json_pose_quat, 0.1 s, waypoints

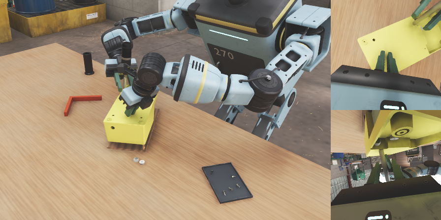R 545 -148 153, 43 81 -40, -90 43 -9, 32. L 612 -46 126, 0 -51 -86, -100 0 0, 8. Base. Camera 1160 668 656, -61 -61 -51, -71 70 0
{"right": {"position": [0.545, -0.148, 0.153], "rotation": [0.484, -0.465, 0.694, 0.259], "gripper": 0.032}, "left": {"position": [0.612, -0.046, 0.126], "rotation": [0.187, 0.681, -0.682, 0.190], "gripper": 0.008}, "base": [0.000, 0.000, 0.000]}

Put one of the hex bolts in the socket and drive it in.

{"right": {"position": [0.547, -0.149, 0.153], "rotation": [0.497, -0.434, 0.712, 0.240]}, "left": {"position": [0.612, -0.044, 0.113], "rotation": [0.184, 0.686, -0.679, 0.186], "gripper": 0.009}}
